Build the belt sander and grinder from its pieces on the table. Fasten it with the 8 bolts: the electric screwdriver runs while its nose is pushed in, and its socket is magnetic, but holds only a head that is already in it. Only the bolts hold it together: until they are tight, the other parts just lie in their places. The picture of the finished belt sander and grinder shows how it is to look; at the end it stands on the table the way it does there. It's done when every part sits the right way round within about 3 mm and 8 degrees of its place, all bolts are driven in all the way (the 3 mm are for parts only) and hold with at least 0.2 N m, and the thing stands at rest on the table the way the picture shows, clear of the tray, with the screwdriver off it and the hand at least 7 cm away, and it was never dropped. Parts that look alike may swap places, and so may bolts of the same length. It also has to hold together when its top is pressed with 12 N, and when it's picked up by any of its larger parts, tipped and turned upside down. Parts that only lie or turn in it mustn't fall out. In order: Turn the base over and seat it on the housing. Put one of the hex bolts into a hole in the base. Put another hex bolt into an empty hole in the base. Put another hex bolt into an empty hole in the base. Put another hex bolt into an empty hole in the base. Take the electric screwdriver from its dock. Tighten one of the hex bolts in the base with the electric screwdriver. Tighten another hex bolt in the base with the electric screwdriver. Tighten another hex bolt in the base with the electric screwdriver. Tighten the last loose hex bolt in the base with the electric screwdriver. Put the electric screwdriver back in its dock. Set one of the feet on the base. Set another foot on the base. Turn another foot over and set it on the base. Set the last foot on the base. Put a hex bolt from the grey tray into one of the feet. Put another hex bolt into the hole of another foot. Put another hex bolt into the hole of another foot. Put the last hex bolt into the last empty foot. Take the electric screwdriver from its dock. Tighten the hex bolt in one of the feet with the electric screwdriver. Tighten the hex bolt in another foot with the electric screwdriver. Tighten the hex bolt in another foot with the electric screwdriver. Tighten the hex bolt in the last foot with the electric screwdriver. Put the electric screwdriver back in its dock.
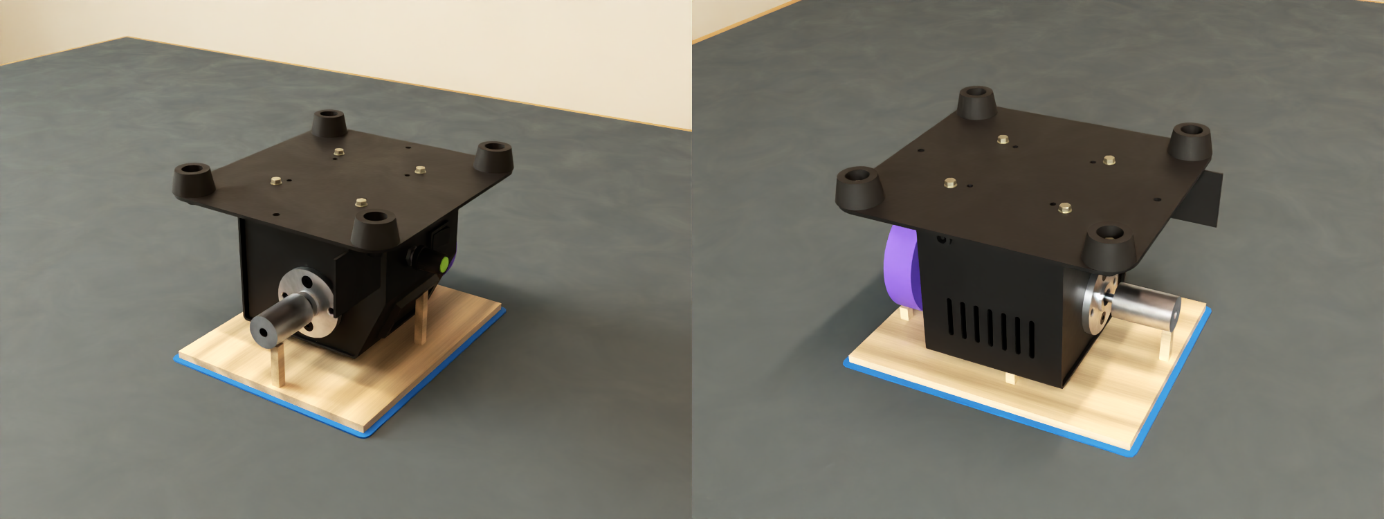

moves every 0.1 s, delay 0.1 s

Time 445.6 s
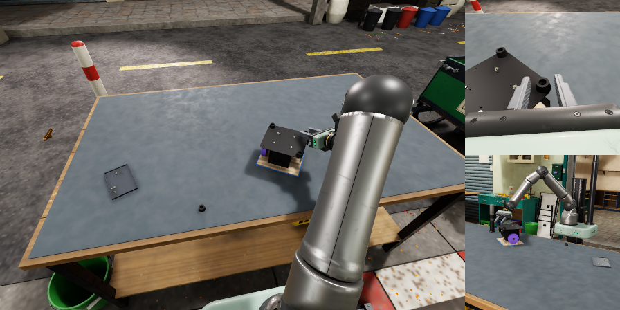C546 R574646422460541582590501543038e559555327

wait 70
R500499500
R500491500
R499481500500499499500
R495474497501493494500
R490472494503486487512
R483478489504483484500
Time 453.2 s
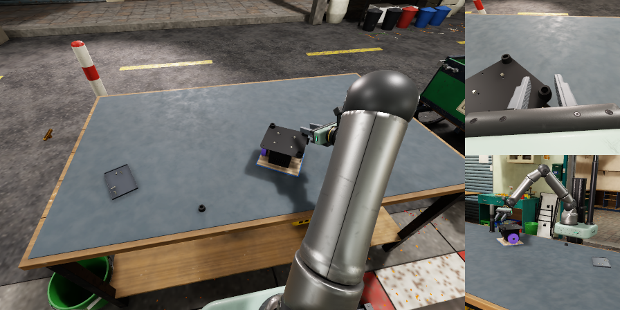C546 R572638421457543580586494550038e556549322

R478488485504482483500
R476497484504481483500
R476503483505480484500
R477506484505480484500
R479505485505480485500
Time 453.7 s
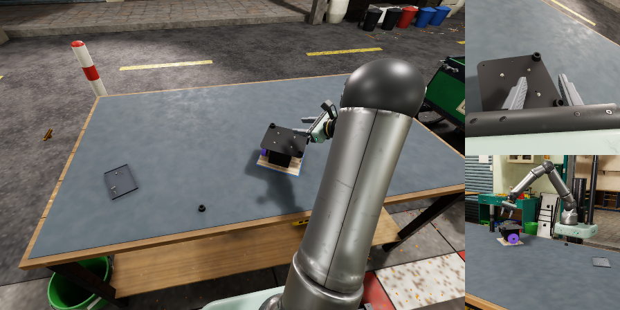C546 R560634413446552566556464574050e551544318

R480504486506480486500
R482504487506480486500
R481505487506479486500
R481505487507479487500
R483505488507479487500
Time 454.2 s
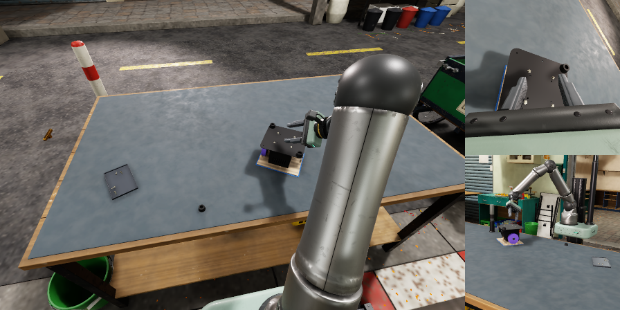C546 R549636405439562550511444582050e547543316

R483504488507478487500
R482504488507478488500
R483504487507478489500
R483504486507478490500
R483504486507478490500
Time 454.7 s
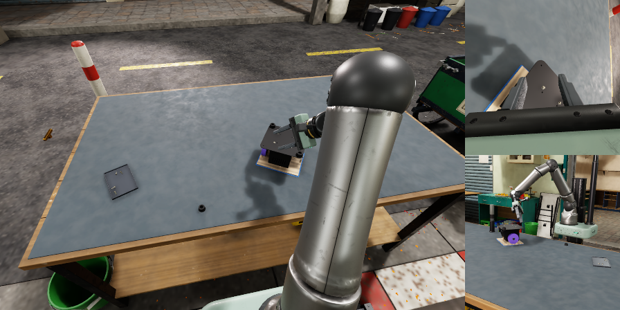C546 R539639398437570533464436568050e544541315

R483504487507478490500
R483504488508477490500
R484504488508477491500
R485504487507478491500
R484505487507477492500
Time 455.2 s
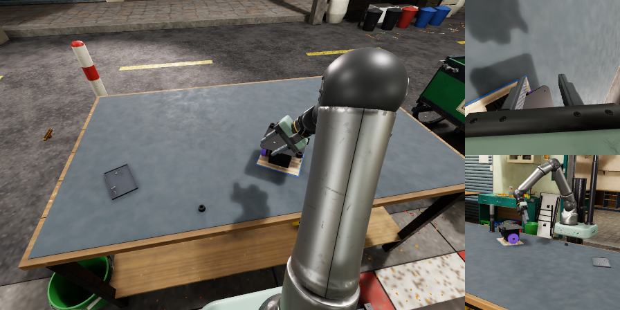C546 R529641391440578517429438534050e540540314

R484505487507476492500
R485504487507477492500e489498498
R484504488507477493500
R484504488507477493500
R484505488507476493500
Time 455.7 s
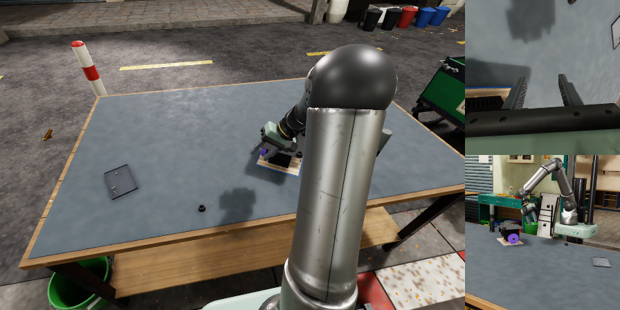C546 R521644383448586503415449490050e535538312

R483505487507476494500
R484505487506476494500
R483504487506476494500
R481505488507476494500
R482505488507476494500
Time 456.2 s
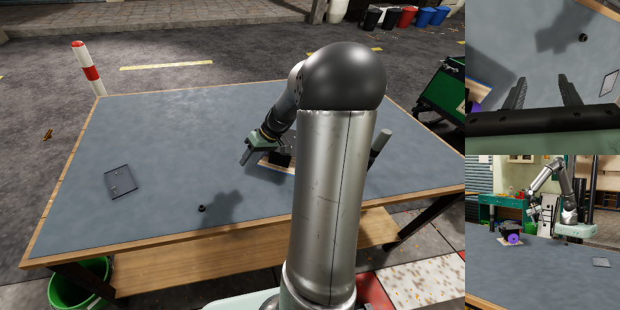C546 R511646376460592493425463445050e530537310

R482505487506476495500
R482504487506476495500
R481503487506476495500
R480503486506476495500
R479504486506476495500
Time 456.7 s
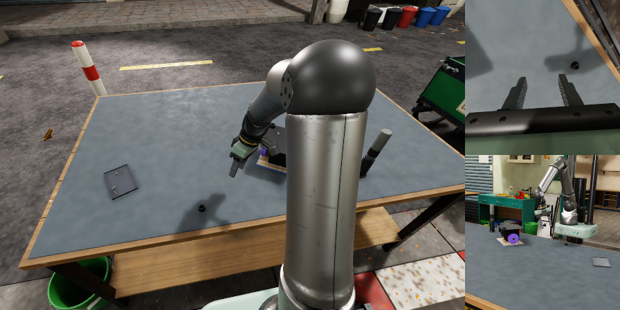C546 R501649369474596489457478412050e525535306

R478504485506476495500
R478505484506475494500
R477506485506475495500
R475507484506476495500
R472510483506476495500
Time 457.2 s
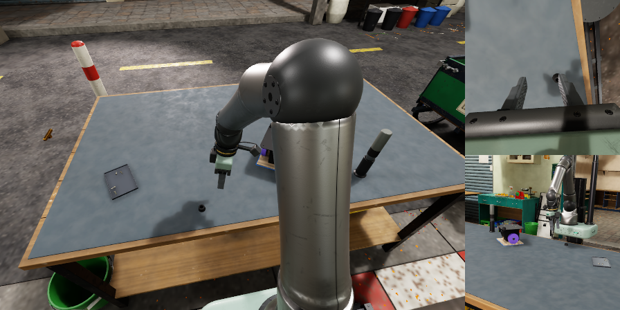C546 R488652360489599492501492400050e519534302

R468514482506476495500
R472522483506478496500
R478527486505481497500
R487524492503488498500
R494517496501495499500
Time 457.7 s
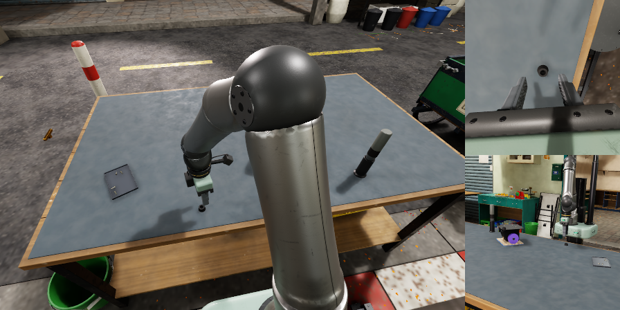C546 R474663351499600500541500409050e509537304

R499509498
hold
hold
hold
hold
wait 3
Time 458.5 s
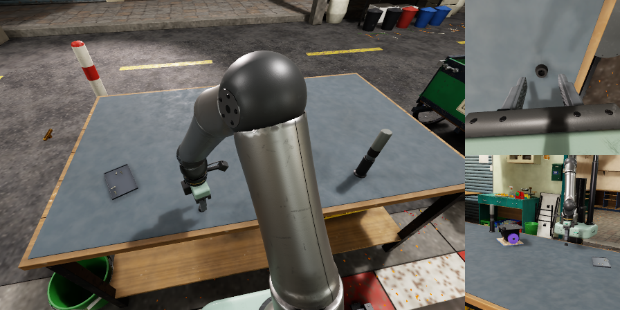C546 R473666351500600500543501410050e508538305

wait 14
R500500500501500500492
R500504500
R500511501500500500500
R500516501e491508509
R500519501
R500517500
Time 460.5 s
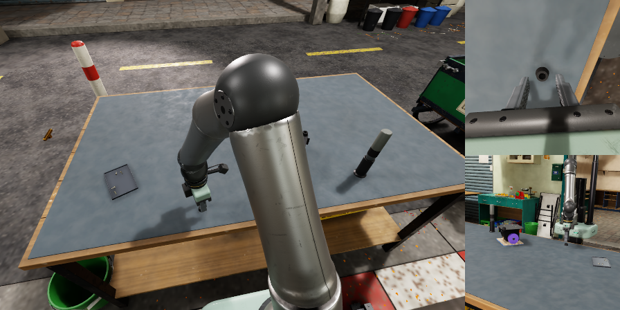C546 R473672351500600501543501410042e505541309

R501513501
R501507501
hold
R500500500
R500500500500500500460
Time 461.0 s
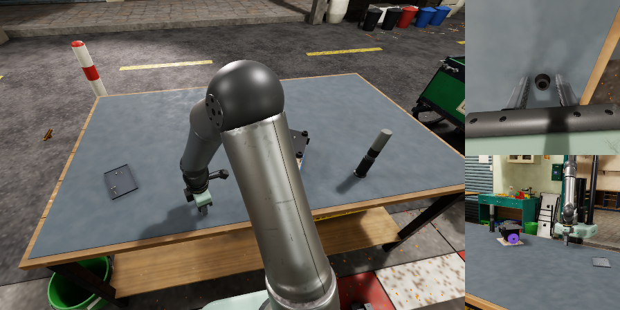C546 R473676352500600501543501410042e504543311

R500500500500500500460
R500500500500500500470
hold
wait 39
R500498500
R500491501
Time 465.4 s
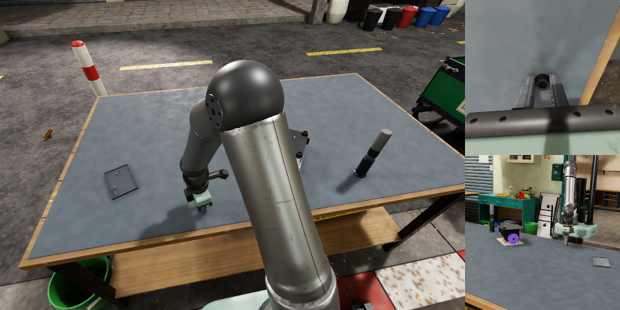C546 R473676351500600501543501410023e504543311

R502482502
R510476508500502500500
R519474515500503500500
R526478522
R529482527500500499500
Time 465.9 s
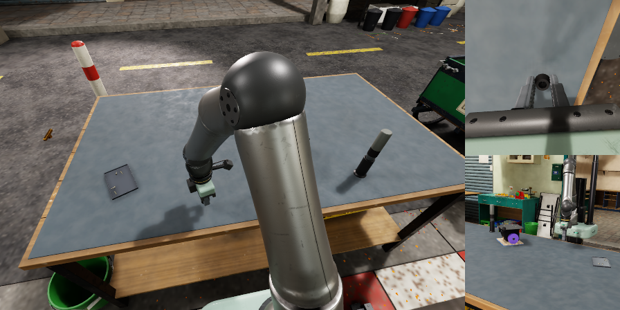C546 R479665357499600501541501409024e512538307

R532484531500498499500
R535486532500496499500
R535487533500492500500
R534487534500488500500
R534487533500484500500
